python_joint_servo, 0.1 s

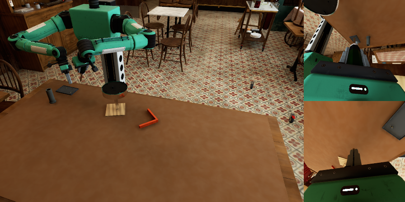R joints 76 32 -91 119 -118 69 -36, 497 -10 156, 23 31 -92, -76 -53 -37, 2. L joints 93 44 -87 84 129 -91 96, 598 192 334, -35 -50 -79, 82 -58 0, 33. Torso joints 656. Base. Camera 1484 879 864, -78 -23 -59, -29 96 0
right.servo_j([1.319, 0.555, -1.595, 2.077, -2.068, 1.206, -0.634])
right.gripper.move(0.002)
left.servo_j([1.616, 0.774, -1.519, 1.463, 2.253, -1.588, 1.684])
left.gripper.move(0.033)
torso.move(0.656)
base.move(0.000, 0.000, 0.000)

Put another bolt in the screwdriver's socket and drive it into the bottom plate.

right.servo_j([1.360, 0.541, -1.622, 2.064, -2.069, 1.141, -0.916])
right.gripper.move(0.000)
left.servo_j([1.615, 0.774, -1.518, 1.463, 2.253, -1.588, 1.683])
left.gripper.move(0.000)
